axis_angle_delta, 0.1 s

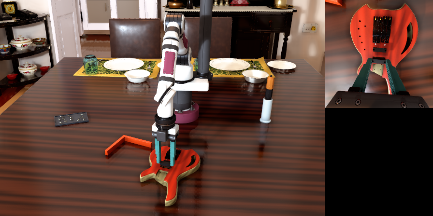R 456 -47 811, 0 0 -100, 29 96 0, 38. Camera 1430 4 1467, -90 -6 -42, -6 100 -1

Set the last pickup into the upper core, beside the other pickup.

position: 0.0 0.0 -0.4; gripper: 2.9
